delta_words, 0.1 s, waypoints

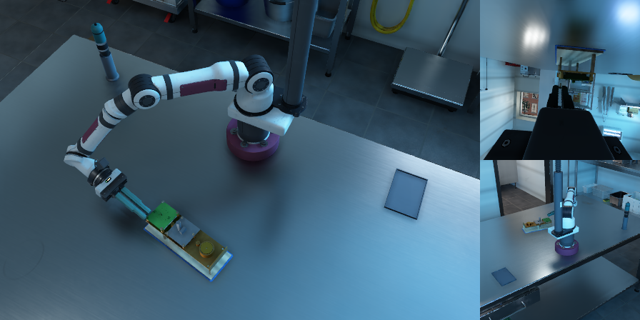R -257 1044 563, 78 27 -57, 59 -1 81, 6. Camera 1128, 0 82 58, 100 0 0

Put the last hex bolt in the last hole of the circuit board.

R down 1 close 6
